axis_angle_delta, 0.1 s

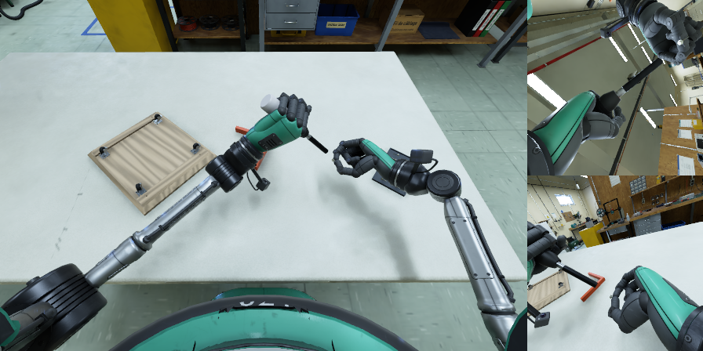R 440 -169 115, 9 83 -55, 100 -5 8, 0, tips 18 40 105, 19 53 107, 7 45 63, -10 43 56, -22 42 51. L 500 -73 259, 91 -36 23, 42 73 -53, 0, tips 35 -64 103, 20 -37 68, 5 -36 68, -9 -32 64, -22 -31 61. Base. Head 0 52. Camera 112 0 562, 54 0 -84, 0 -100 0

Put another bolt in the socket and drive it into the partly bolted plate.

right position: 0.0 0.8 0.7; rotation: 0.68 0.45 0.59 0.4; thumb: 0.0 0.4 -0.2; index: 0.0 -0.4 -0.2; middle: 0.0 0.0 0.0; ring: 0.0 0.0 0.1; little: 0.0 0.0 0.0
left position: 0.0 -0.4 -0.2; rotation: 0.38 0.92 -0.10 0.3; thumb: 0.0 -0.2 0.0; index: 0.1 -0.9 -1.2; middle: 0.0 -0.9 -0.8; ring: -0.1 -0.9 -0.9; little: 0.0 -0.8 -1.3
base: 0.0 0.0 0.0
head: 0.1 0.0
